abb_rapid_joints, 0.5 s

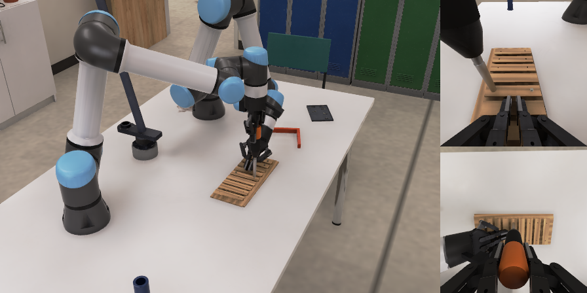R joints 34 15 95 110 91 35, 464 13 200, 2 0 -100, -2 -100 0, 33. L joints 7 23 138 168 40 99, 428 54 40, -2 -77 -64, -100 2 0, 8. Camera 1014 -1300 1013, -40 76 -52, 89 45 -2
T_ROB_R: MoveAbsJ [34.2,14.8,95.3,110.3,90.7,35.1], vmax, fine, tool0;
T_ROB_R: g_MoveTo 32.9;
T_ROB_L: MoveAbsJ [6.9,23.3,138.4,168.4,39.8,98.6], vmax, fine, tool0;
T_ROB_L: g_MoveTo 8.4;

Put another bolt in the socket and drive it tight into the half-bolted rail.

T_ROB_R: MoveAbsJ [34.0,14.2,96.4,111.3,90.6,34.9], vmax, fine, tool0;
T_ROB_R: g_MoveTo 14.7;
T_ROB_L: MoveAbsJ [7.2,24.3,138.2,169.3,40.6,99.1], vmax, fine, tool0;
T_ROB_L: g_MoveTo 9.0;
